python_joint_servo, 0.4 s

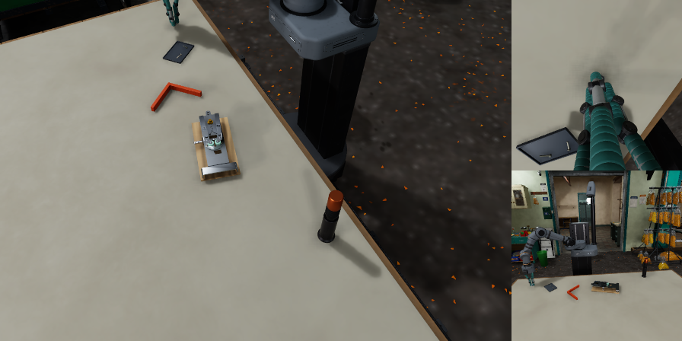R joints 38 22 55 92 -10 38 -39, 392 -451 21, 0 0 -100, -51 -86 0, 12. Torso joints 740. Base. Camera 745 1045 1025, -25 -53 -81, -89 45 -2
arm.servo_j([0.659, 0.382, 0.960, 1.612, -0.172, 0.659, -0.679])
arm.gripper.move(0.012)
torso.move(0.740)
base.move(0.000, 0.000, 0.000)

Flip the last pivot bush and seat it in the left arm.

arm.servo_j([0.657, 0.382, 0.956, 1.615, -0.172, 0.659, -0.677])
arm.gripper.move(0.008)
